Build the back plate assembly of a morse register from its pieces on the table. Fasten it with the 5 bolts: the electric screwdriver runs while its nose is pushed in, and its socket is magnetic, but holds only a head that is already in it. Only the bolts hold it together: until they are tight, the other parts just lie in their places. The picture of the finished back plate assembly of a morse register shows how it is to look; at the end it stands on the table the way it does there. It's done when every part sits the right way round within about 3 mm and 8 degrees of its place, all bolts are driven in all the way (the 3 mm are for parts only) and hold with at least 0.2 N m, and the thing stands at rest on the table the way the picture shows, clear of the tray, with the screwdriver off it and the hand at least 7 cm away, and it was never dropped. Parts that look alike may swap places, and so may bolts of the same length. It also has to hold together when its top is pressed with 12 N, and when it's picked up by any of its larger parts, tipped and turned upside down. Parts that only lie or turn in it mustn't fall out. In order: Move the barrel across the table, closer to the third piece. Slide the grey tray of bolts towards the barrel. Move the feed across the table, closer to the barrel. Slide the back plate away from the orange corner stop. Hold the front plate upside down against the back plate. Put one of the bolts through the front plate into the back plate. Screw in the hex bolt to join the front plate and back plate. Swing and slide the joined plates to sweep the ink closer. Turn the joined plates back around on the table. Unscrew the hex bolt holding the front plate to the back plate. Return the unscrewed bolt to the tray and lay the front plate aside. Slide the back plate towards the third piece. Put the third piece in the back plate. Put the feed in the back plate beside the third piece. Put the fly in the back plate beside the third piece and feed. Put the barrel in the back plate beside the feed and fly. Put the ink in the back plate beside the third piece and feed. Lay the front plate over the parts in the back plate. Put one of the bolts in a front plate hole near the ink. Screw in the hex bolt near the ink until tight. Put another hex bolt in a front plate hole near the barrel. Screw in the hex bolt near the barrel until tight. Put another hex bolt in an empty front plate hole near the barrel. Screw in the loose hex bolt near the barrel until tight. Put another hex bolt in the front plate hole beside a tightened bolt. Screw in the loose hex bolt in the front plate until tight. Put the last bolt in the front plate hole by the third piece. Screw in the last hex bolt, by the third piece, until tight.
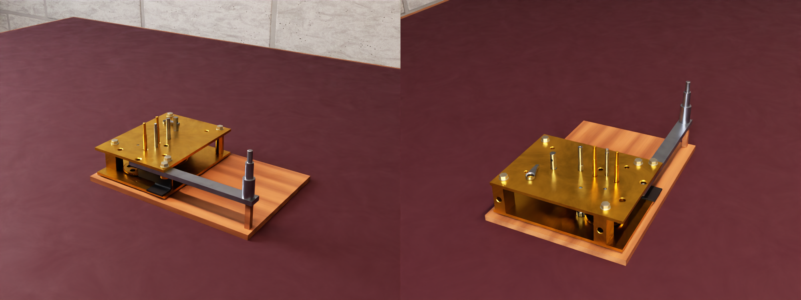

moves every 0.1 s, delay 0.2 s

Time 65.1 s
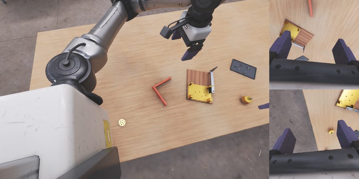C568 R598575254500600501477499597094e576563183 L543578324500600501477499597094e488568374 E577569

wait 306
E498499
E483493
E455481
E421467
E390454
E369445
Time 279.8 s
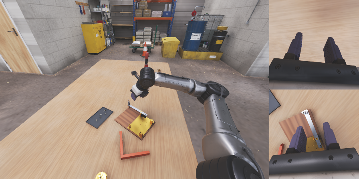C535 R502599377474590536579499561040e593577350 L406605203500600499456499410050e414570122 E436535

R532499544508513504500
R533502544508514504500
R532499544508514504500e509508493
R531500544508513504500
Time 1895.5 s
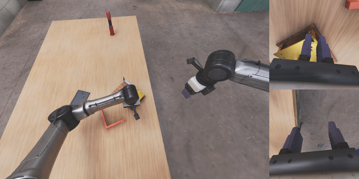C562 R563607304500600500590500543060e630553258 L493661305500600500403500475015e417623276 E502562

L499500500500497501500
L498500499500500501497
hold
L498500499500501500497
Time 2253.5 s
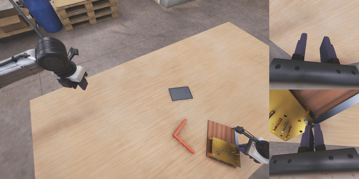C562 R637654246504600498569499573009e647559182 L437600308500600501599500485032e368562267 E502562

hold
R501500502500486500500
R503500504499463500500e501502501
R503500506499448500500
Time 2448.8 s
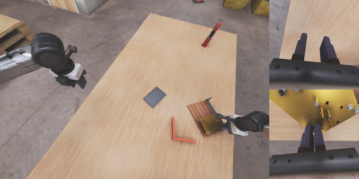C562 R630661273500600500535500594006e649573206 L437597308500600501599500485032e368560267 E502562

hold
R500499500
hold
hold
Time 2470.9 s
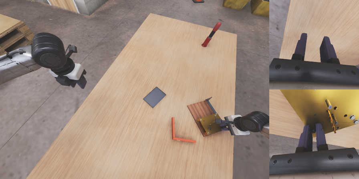C562 R630662274500600501487499599012e649574206 L437597308500600501599500485032e368560267 E502562

R500500500500441500500
R500500500500441500500
R500500499500442500500
R500500499500441500500
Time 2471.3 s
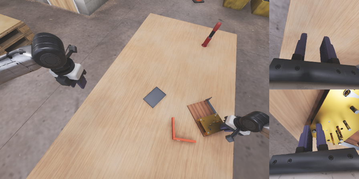C562 R630662273500600501415499553012e649574206 L437597308500600501599500485032e368560267 E502562

R500500500500441500500
R500500501500441500500
R500500501500441500500
R500500500500441500500
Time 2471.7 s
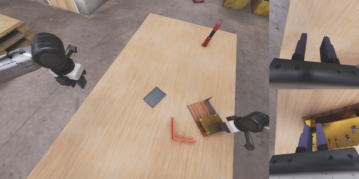C562 R630662273499600500405499469012e649573206 L437597308500600501599500485032e368560267 E502562

R500500500500441500500
R500500500500441500500
R500500500500441499500
R499500500500441499500
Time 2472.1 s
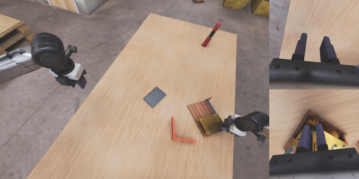C562 R630662273499600500462499407012e649573206 L437597308500600501599500485032e368560267 E502562

R499499500500441500500
R500500500500441500500
R501500500500442500500
R501500500500442500500
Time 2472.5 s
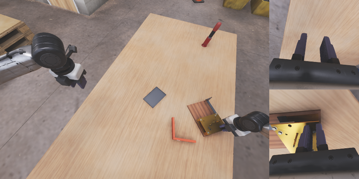C562 R630662273500600500547499412012e649573206 L437597308500600501599500485032e368560267 E502562

R500500500500442500497
R500500500500456500505
R500500500500479500500
R500500500500495500505
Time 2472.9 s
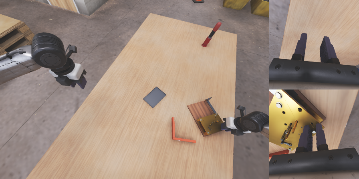C562 R631662273501600500598499478012e649573206 L437597308500600501599500485032e368560267 E502562

R500500500500500500505
hold
hold
R500500500500515500500
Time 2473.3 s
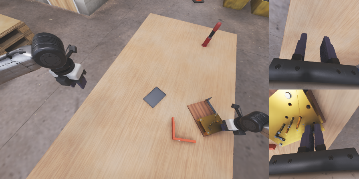C562 R631662273501600500600499496006e649573206 L437597308500600501599500485032e368560267 E502562

R500500500500539500500
R500500500500554500500
R500500500500558500500
R500500500500559500500
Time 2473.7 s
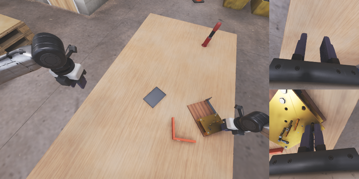C562 R631662273501600500595499470006e649573206 L437597308500600501599500485032e368560267 E502562

R500500500500559500500
R500500500500559500500
R500500500500559500500
R500500500500559500500
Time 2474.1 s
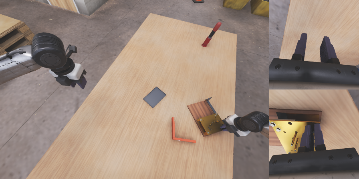C562 R631662273500600500539499408006e649573206 L437597308500600501599500485032e368560267 E502562

R500500500500559500500
R500500500500559500500
R500500500500559500500
R500500500500559500500
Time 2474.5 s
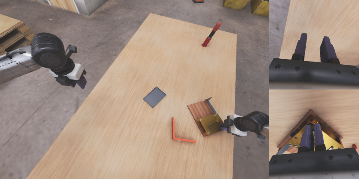C562 R630662273500600499455499411006e649573206 L437597308500600501599500485032e368560267 E502562

R500500501500559500500
R500500501500559500500
R500499501500559500500
R500499501500559500500
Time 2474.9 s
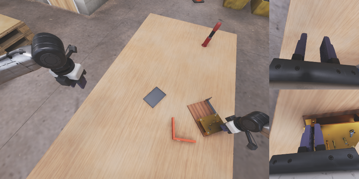C562 R630662273499600500403499478006e649574206 L437597308500600501599500485032e368560267 E502562

R500499500501559500500
R500499500501559500500
R500499500500558500500
R500499500500558500500
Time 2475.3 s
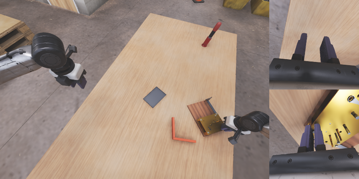C562 R630662273499600501420499560006e649574206 L437597308500600501599500485032e368560267 E502562

R500499500500559500500
R500499500500559500500
R501499500500559500514
R501499500500544500506
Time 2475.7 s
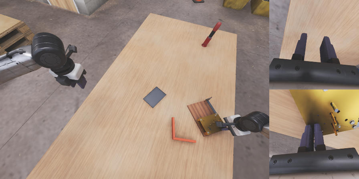C562 R630662273500600501494499600006e649574206 L437597308500600501599500485032e368560267 E502562

R501499500500521500500
hold
hold
hold
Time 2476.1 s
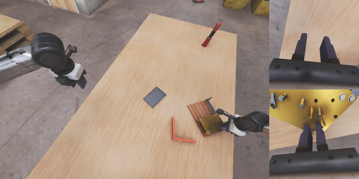C562 R631662274500600501553499585017e649573206 L437597308500600501599500485032e368560267 E502562

hold
hold
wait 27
R500500500500490500500
R500501500500469500500
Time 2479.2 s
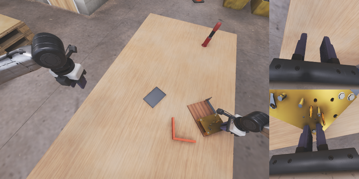C562 R631662273500600501553499585012e649573206 L437597308500600501599500485032e368560267 E502562

R500501500500452500500
R500501500500446500500
R500500500500446500500
R500500500500446500500
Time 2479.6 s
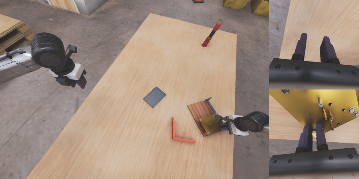C562 R630662273500600501506499600012e649574206 L437597308500600501599500485032e368560267 E502562

R499500500500446500500
R499500499500446500500
R500500499500445500500
R501500500500445500500
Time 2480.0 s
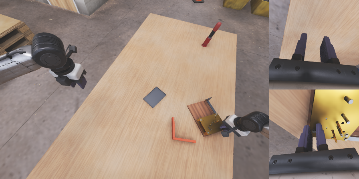C562 R630662273500600501433499574012e649574206 L437597308500600501599500485032e368560267 E502562

R500500501500446500500
R499500500500446500500
R499499500500446500500
R500499500500446500500
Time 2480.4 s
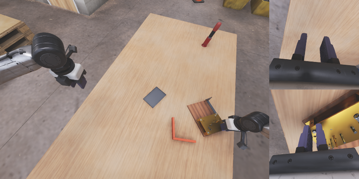C562 R630662273499600500400499502012e649573206 L437597308500600501599500485032e368560267 E502562

R500500500500445500500
R500500500500446500500
R500500501500446500500
R501500501500446500500
